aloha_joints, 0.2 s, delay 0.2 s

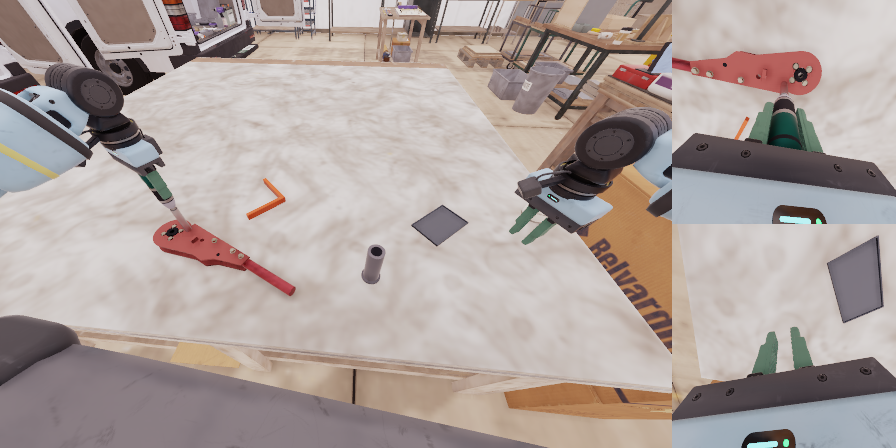R joints 125 52 -96 92 94 -88 98, 553 -319 153, 0 1 -100, 85 53 0, 19. L joints 100 64 -57 84 80 -105 -5, 525 485 175, -1 1 -100, 37 93 1, 30. Torso joints 378. Base. Head 10 49. Camera 201 13 517, 65 11 -76, 17 -98 0
[1.751, 1.120, -0.999, 1.473, 1.390, -1.840, -0.089, 0.27, 2.181, 0.901, -1.679, 1.601, 1.638, -1.540, 1.710, 0.18, 0.378, 0.000, 0.000, 0.000, 0.174, 0.857]

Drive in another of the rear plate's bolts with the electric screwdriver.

[1.692, 1.120, -0.933, 1.472, 1.374, -1.837, -0.095, 0.00, 2.180, 0.898, -1.680, 1.597, 1.638, -1.541, 1.710, 0.18, 0.378, 0.000, 0.000, 0.000, 0.173, 0.857]
